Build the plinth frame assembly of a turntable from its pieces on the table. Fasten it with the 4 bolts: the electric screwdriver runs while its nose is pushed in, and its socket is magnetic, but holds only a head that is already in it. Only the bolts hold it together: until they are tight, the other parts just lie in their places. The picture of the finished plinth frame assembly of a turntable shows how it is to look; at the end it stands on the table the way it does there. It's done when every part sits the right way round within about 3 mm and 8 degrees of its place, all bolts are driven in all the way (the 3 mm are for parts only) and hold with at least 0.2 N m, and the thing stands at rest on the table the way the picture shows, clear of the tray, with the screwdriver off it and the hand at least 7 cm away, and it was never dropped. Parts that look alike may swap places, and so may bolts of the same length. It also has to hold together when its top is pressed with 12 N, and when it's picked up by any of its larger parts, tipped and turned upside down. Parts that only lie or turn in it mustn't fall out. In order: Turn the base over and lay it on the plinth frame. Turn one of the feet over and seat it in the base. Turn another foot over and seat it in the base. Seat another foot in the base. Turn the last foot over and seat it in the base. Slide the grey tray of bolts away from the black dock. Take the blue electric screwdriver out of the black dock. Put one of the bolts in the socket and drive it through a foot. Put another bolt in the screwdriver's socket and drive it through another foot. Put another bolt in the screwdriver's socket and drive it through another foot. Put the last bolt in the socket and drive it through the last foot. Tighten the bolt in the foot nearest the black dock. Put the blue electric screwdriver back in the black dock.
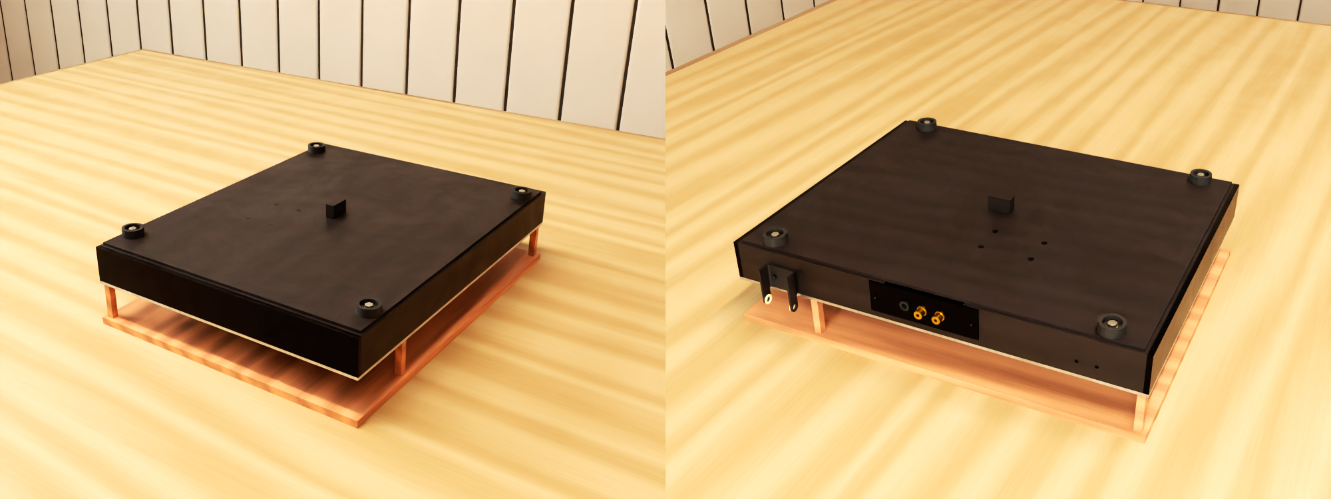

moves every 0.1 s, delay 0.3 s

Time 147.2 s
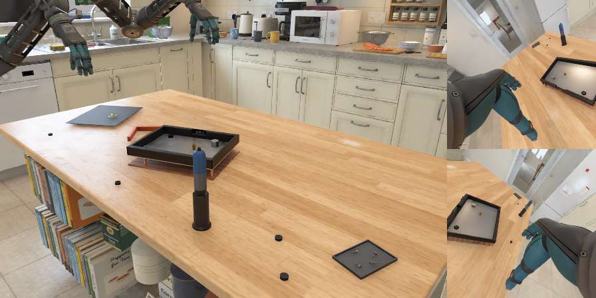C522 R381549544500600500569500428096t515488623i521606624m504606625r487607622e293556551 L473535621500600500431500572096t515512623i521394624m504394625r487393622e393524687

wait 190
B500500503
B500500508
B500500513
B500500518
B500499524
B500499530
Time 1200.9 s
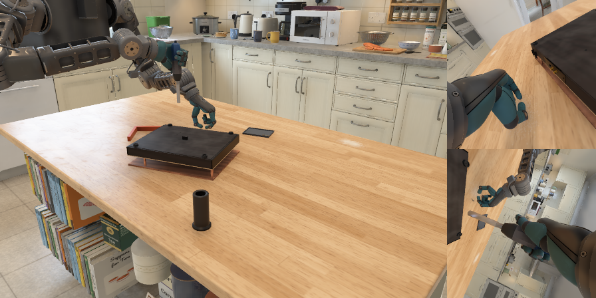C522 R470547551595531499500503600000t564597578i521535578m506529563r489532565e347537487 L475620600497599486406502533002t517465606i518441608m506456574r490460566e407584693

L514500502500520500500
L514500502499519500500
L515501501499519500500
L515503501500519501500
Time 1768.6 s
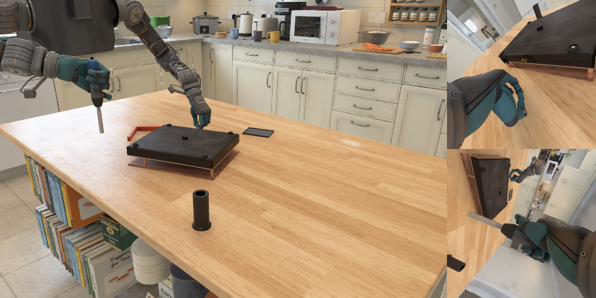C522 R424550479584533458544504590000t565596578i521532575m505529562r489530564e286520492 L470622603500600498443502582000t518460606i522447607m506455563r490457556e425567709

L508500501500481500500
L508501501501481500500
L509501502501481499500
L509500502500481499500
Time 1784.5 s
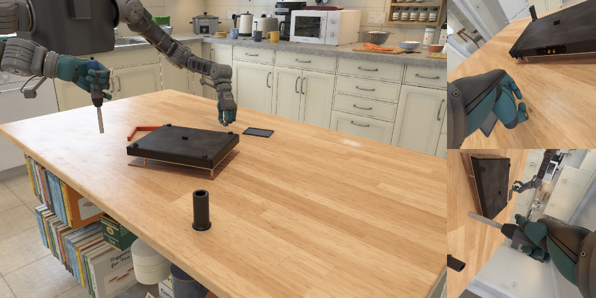C522 R424550479584533458544504590000t565596578i521532575m505529562r489530564e286521492 L494618607489599501463495593002t518466607i519441607m507456574r490459566e441562703

L501500498499519501500
L501500498499519501500
L501500498499519501500
L501501498499520501500
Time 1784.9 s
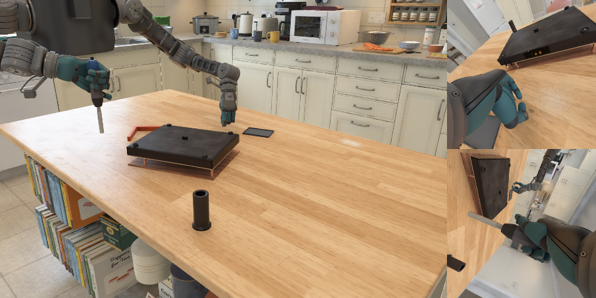C522 R424550479584533457544504590000t565596578i521532575m505529562r489530564e286521492 L495618606489599503491496599002t518466607i519441607m507456574r490459566e445561700

L502502498499520501500
L502503498499519502500
L501504498500519502500
L500504499500519501500
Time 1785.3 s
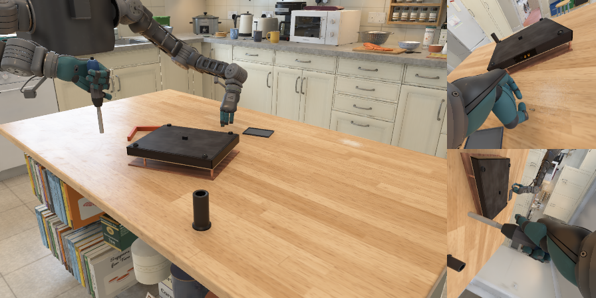C522 R424550479584533457544504590000t565596578i521532575m505529562r489530564e286521492 L495618606489599505518497598002t518466607i519441607m507456574r490459566e449561694

L500503498499519501500
L501503498499519501500
L501503498499520501500
L501503498499519501500
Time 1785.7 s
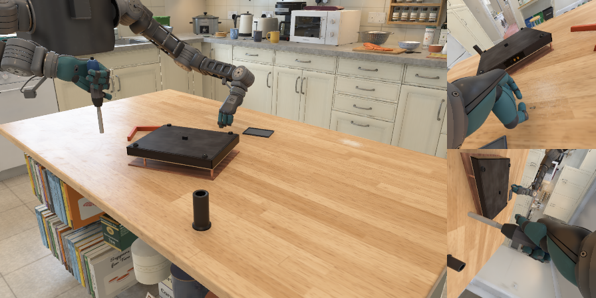C522 R424550479584533457544504590000t565596578i521532575m505529562r489530564e286521492 L495620605488599507544499590002t518466607i519441607m507456574r490459566e453562686

L501503498500516500500
L500503498500513500500
L500501499500509500500
L500501499500505501500
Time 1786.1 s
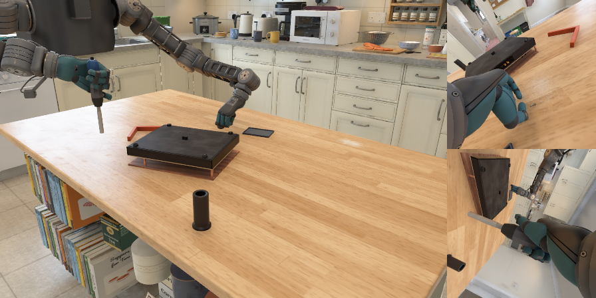C522 R424550479584533457544504590000t565596578i521532575m505529562r489530564e286521492 L496621605489599508564501576002t518466607i519441607m507456574r490459566e456561677

L501500500500502500500
hold
hold
hold
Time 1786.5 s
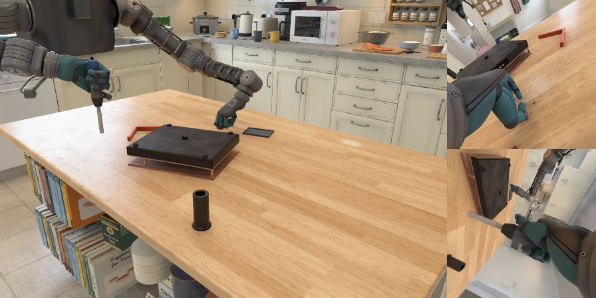C522 R424550479584533458544504590000t565596578i521532575m505529562r489530564e286521492 L496622604489599509575502567002t518466607i519441607m507456574r490459566e458560672

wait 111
L500501500
L499502501
L498503503
L498504503
L499504503
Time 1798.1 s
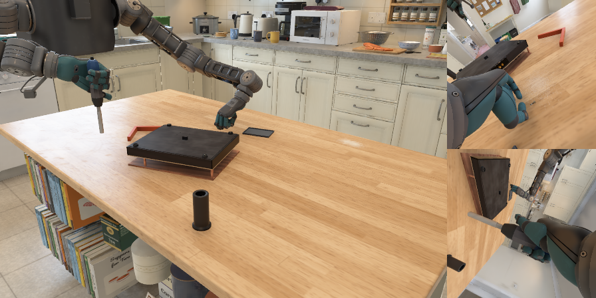C522 R424550479584533458544504590000t565596578i521532575m505529562r489530564e286521492 L496622604490599509575501566002t518466607i519441607m507456574r490459566e458560672

L499504503
L498503503
L497504503
L497504504
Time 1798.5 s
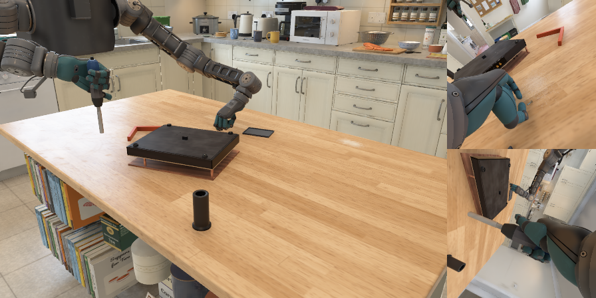C522 R424550479584533458544504590000t565596578i521532575m505529562r489530564e286521492 L495624606490599509575501566002t518466607i519441607m507456574r490459566e457561673

L497505503
L498504502
L498504501
L499503501
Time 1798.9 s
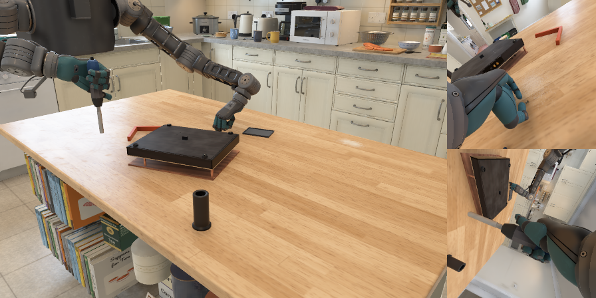C522 R424550479584533458544504590000t565596578i521532575m505529562r489530564e286521492 L494625607490599509575501566002t518466607i519441607m507456574r490459566e456561675

L500503500
L500504500
L500504499
L500503499
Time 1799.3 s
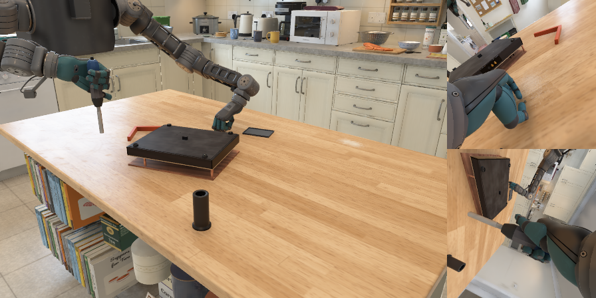C522 R424550479584533458544504590000t565596578i521532575m505529562r489530564e286521492 L493627608490599509575501566002t518466607i519441607m507456574r490459566e456562675

L500502499
L500503500
L500503500
L500500500
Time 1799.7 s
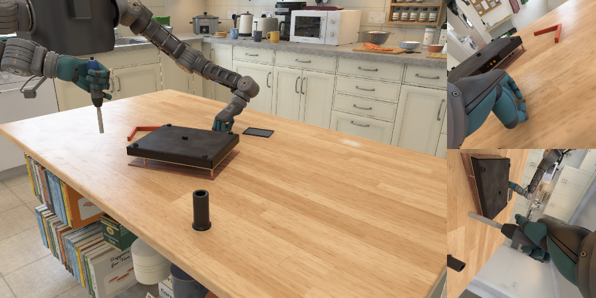C522 R424550479584533458544504590000t565596578i521532575m505529562r489530564e286521492 L493628608490599509575501566002t518466607i519441607m507456574r490459566e456562675

hold
hold
hold
hold
Lt499500500
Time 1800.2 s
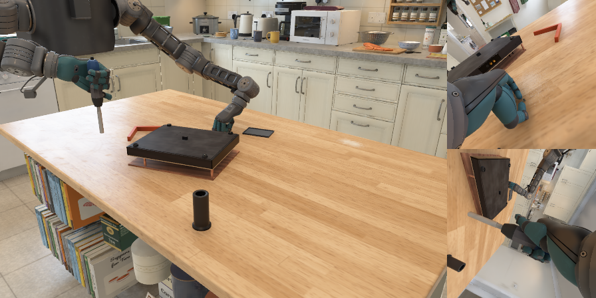C522 R424550479584533458544504590000t565596578i521532575m505529562r489530564e286521492 L493629608490599509575501566002t518466606i519441607m507456574r490459566e456562675

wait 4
L500501500
L499503500t500499500
L499505500i500501500
L499506500t501496499i500504499m500500498r500500498
Lt501494498i501506498m500500497r500500497
Li501505498m500500497
Lt500496499i500504499m500500497r500500497
Lt500497500i500502500m500500497r500500497
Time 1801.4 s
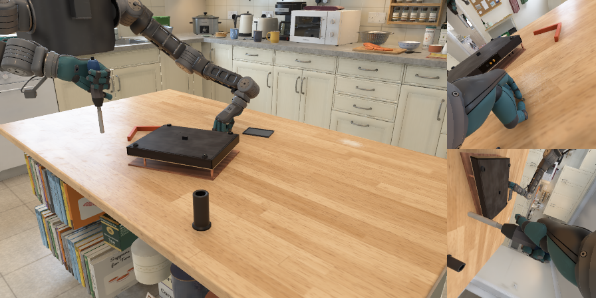C522 R424550479584533458544504590000t565596578i521532575m505529562r489530564e286521492 L494629608490599509575501566000t518464605i519442607m507456573r490459565e455562674

Lm500500497
Li500503499m500500497r500500497
L498505500t500497499m500500497
Lm500500497r500499497
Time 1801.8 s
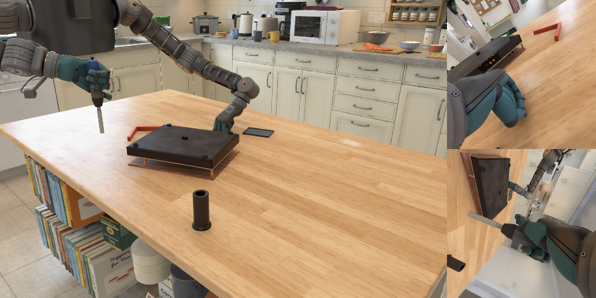C522 R424550479584533458544504590000t565596578i521532575m505529562r489530564e286521492 L493629608490599509575501566000t518460603i519446605m507456570r490459562e455562674

Lm500500497
Lm500499498r500499498
Lm500499498r500499499
Lr500499499e495506495
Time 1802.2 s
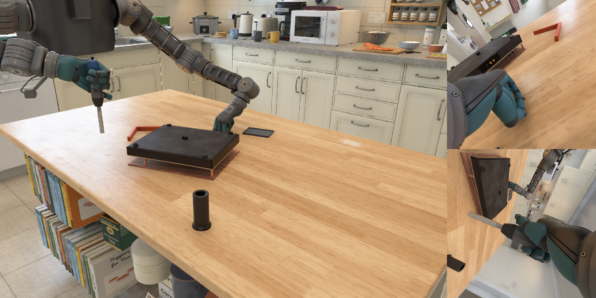C522 R424550479584533458544504590000t565596578i521532575m505529562r489530564e286521492 L494629608490599509575502566000t518459603i519446605m507456565r490459558e455562674

hold
hold
L499503501t500497500
L499501501i500503500
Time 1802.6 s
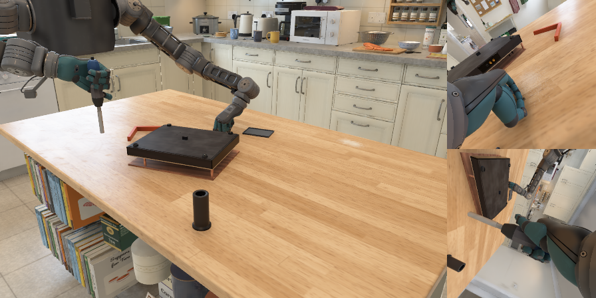C522 R424550479584533458544504590000t565596578i521532575m505529562r489530564e286521492 L494629608490599509575502566000t518459603i519446605m507455563r490458556e455563674

L499497501t500498500i500502500m500500501
L498493501r500500501
L499489500t500498500m500501502r500500502
L500488499i500503499m500501503r500501502
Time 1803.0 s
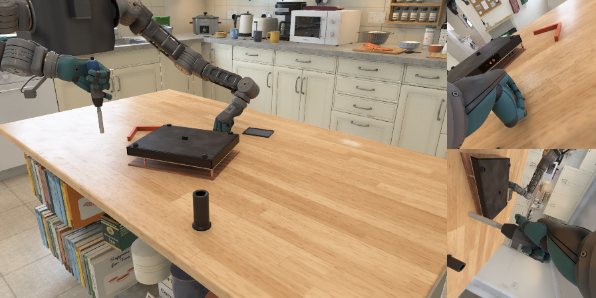C522 R424550479584533458544504590000t565596578i521532575m505529562r489530564e286520492 L493629608490599509575502566000t518459604i519446606m507455562r490457556e454564673

L500490499t500497499
L500494500t501496498i501504498m500500501
Lt501495498i501505498m500499499r500499499
Lt501494497i501506497m500499498
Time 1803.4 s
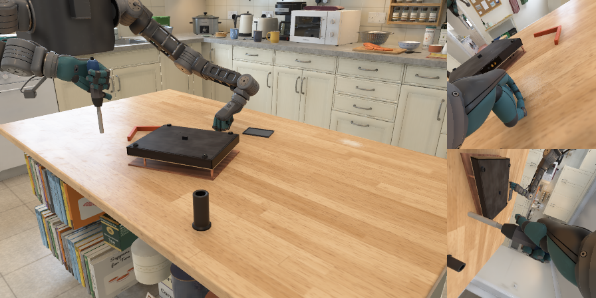C522 R424550479584533458544504590000t565596578i521532575m505529562r489530564e286520492 L493626608490599509575501566000t518459605i519446606m507456564r490457557e455563675

Lr500499498
hold
Lm500500499
hold
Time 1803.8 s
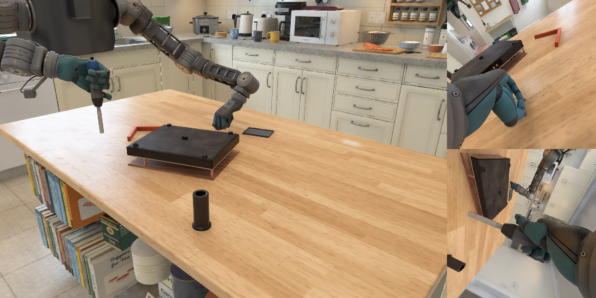C522 R424550479584533458544504590000t565596578i521532575m505529562r489530564e286520492 L493624608490599509575501566000t518459605i519447607m507455564r490457557e455563676

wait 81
Li501505497
hold
hold
hold
hold
hold
R503500504501500500500 L500498499500499501500
R508500509503499500500 L499496498500496503500
R515500519505499500500 L498493498500492504500
R520500526506499501500 L498491499499489506500
R526501535508498501500 L498489499499486508500
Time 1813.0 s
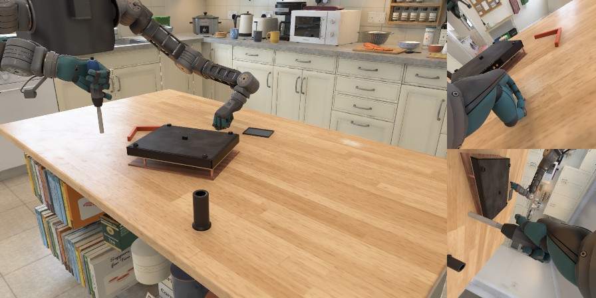C522 R424550479584533458544504590000t565596578i521532575m505529562r489530564e286521492 L493624608490599509575501566000t518459605i519446607m507455563r490457556e455563676

R530502540510498500500 L498488499499484509500
R534503543511497500500 L498490499498483510500
R534503544510497500500 L497492499498482510500
R533503543510498500500 L496494498498482510500
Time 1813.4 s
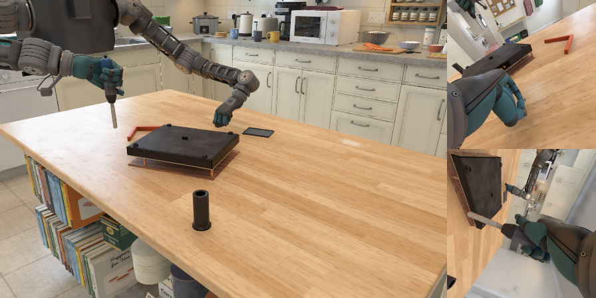C522 R432551490585536462542496591000t565596578i521532575m505529562r489530564e293521490 L492620607480598506564508577000t518459605i519446607m507455563r490457556e454563677

R531504543510498500500 L495494498499483510500
R531506542511498500500 L495495499499483510500
R532507542510497500500 L496494499498482510500
R533508541510497500500 L497494500498482510500
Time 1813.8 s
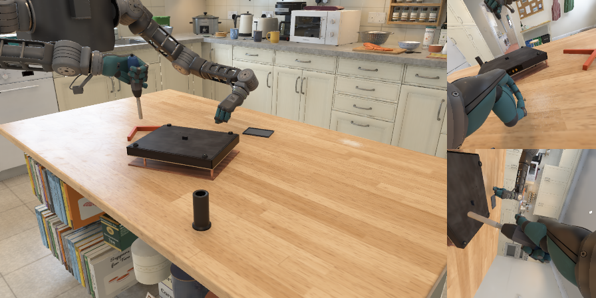C522 R444552506586540470539484591000t565596578i521532575m505529562r489530564e307522488 L490617606468595499544516588000t518459605i519446607m507455563r490457556e450565682

R533507542510498500500 L497494500498482510500
R532505541510498500500 L497495499498483509500
R531504541510498500500 L496495499499483509500
R532505541510498500500 L496495499499483510500
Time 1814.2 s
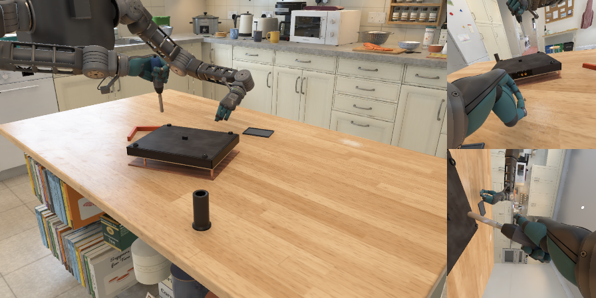C522 R459556525588544480536470588000t565596578i521532575m505529562r489530564e323526490 L488614605455588486515523596000t518459605i519446607m507455563r490457556e445568687

R533505543510498500500 L496494499498482510500
R532507543510498500500 L496494499498482510500
R530508541509498500500 L494494499498482510500e481503517
R525512539508498500500 L494495499498483510500
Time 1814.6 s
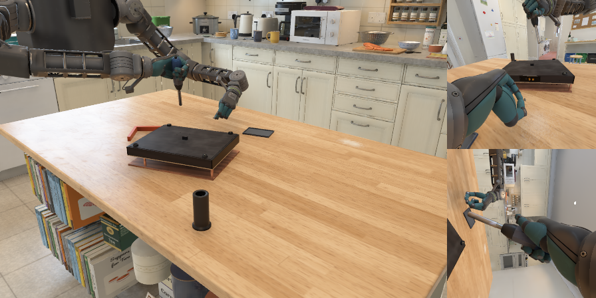C522 R472558543588546488533457584000t565596578i521532575m505529562r489530564e339532495 L486611604449582473488525596000t518459605i519446607m507455563r490457556e439570693

R521513537507498500500 L495495499499483509500
R515515531505499500500 L495495499499482509500
R509513524504499500500 L494496499498482510500
R504511515 L494496499498482510500
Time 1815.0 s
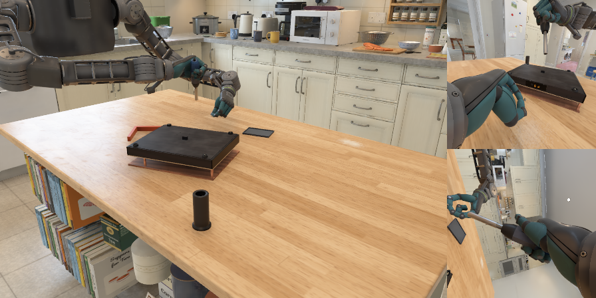C522 R483561558588547496531448579000t565596578i521532575m505529562r489530564e353543506 L484609603447574459464524590000t518459605i519446607m507455563r490457556e431571699

R501508508 L494495498498483510500
R500504503 L494494499499483510500
L494494499499482510500
R500500500500500500500 L493495499498482509500
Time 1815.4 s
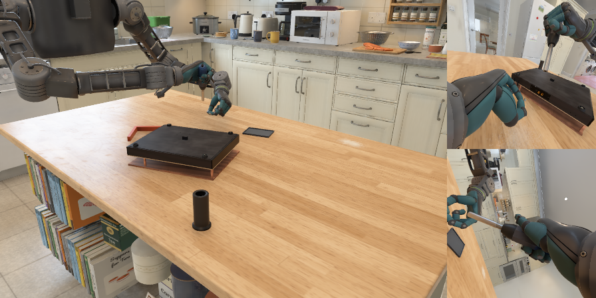C522 R489567571588547501529442576000t565596578i521532575m505529562r489530564e357552516 L482607603450565443437518576000t518459605i519447607m507455563r490457556e422572704

L492496499498483509500
L493495499498483510500
L495494499498482510500
L495495499499482510500
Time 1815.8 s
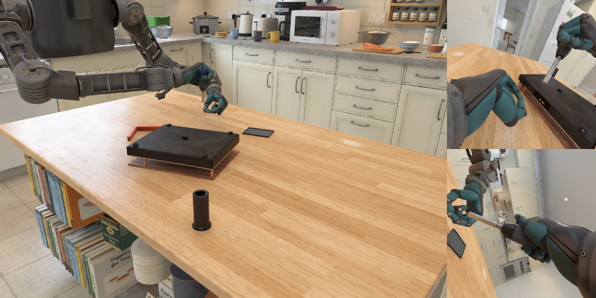C522 R489568571589546501529442576000t565596578i521532575m505529562r489530564e357553517 L480604602456559432421510560000t518459605i519447607m507455563r490457556e414572709

L493495498499483510500
L494493496499484509500t501493496
L495491495498486508500
L497489493499489506500
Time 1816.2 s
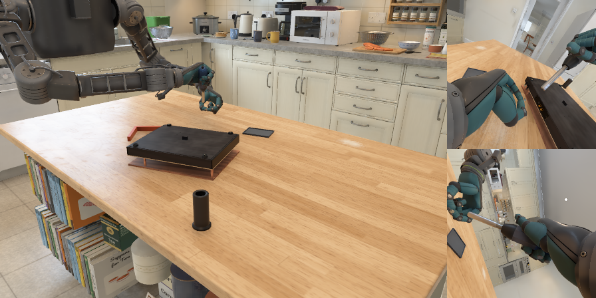C522 R489568571589546501529442576000t565596578i521532575m505529562r489530564e357553517 L477602601468551420407498536000t518459605i519447607m507455563r490457556e406572712

L498488491499492504500
L499489491500496502500
L500492493
L501495496
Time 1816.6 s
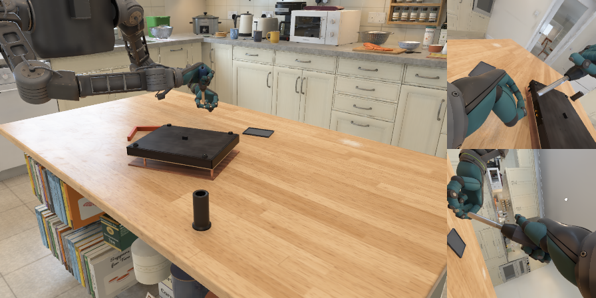C522 R489568571589546501529442576000t565596578i521532575m505529562r489530564e357553517 L476598599479546414402487517000t518459605i519446607m507455563r490457556e394577706

L501498499500500500500
hold
L499500500i501505498
hold
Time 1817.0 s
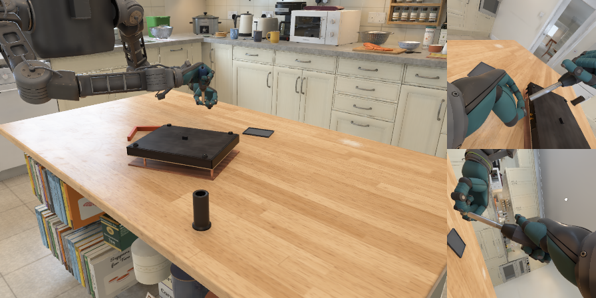C522 R489568571589546501529442576000t565596578i521532575m505529562r489530564e357553517 L475595596482546413402486513000t518459605i519446607m507455563r490457556e392579701

hold
hold
L501499500
hold
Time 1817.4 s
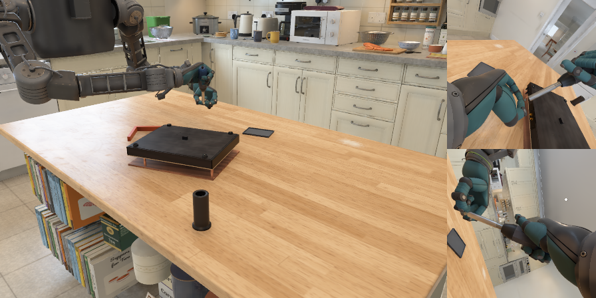C522 R489568571589546501529442576000t565596578i521532575m505529562r489530564e357553517 L475594596482546413402486513000t518459606i519447607m507455563r490457556e392579701

hold
L500500500
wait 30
L499499499498498501500
L499498498496497503500
L498497497495496504500
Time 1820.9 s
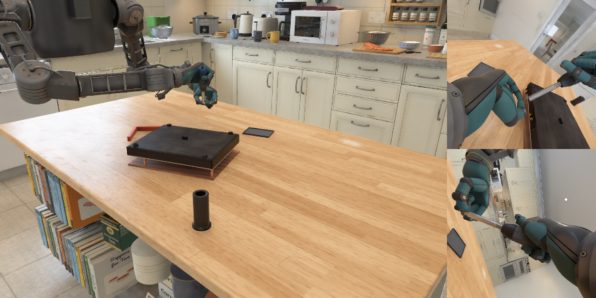C522 R489568571589546501529442576000t565596578i521532575m505529562r489530564e357553517 L475594596482546413402486513000t518459606i519447607m507455563r490457556e392579701

L499497497495496505500
L499497497
L499498498
L500498499
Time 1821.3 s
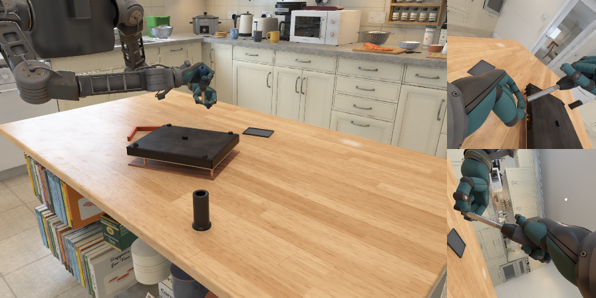C522 R489568571589546501529442576000t565596578i521532575m505529562r489530564e357553517 L475593595484540410402482510000t518459606i519447607m507455563r490457556e390580700

L501498499
L501499499499500500500
L501499499
L501500499500500500500
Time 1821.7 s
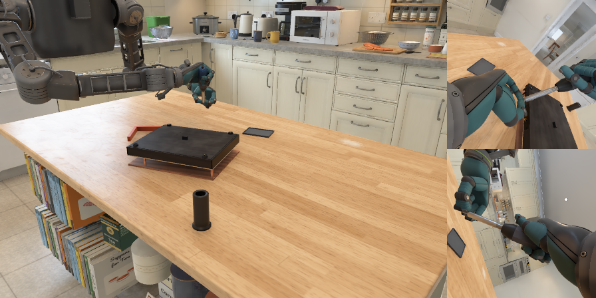C522 R489568571589546501529442576000t565596578i521532575m505529562r489530564e357553517 L475592594484538409402480509000t518459606i519447607m507455563r490457556e388581698

L500500499
L499500500
L498499500
L499499501
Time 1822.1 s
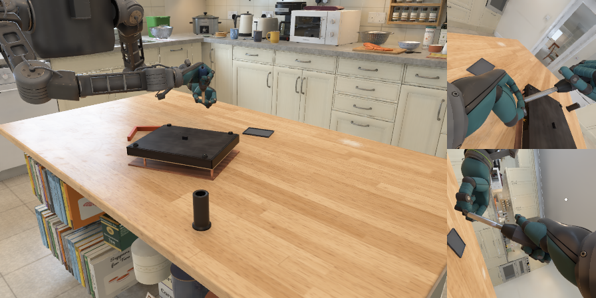C522 R489568571589546501529442576000t565596578i521532575m505529562r489530564e357553517 L475592594484538409402480509000t518459606i519447607m507455563r490457556e389581698

hold
L501499500
L502499500
L502500499
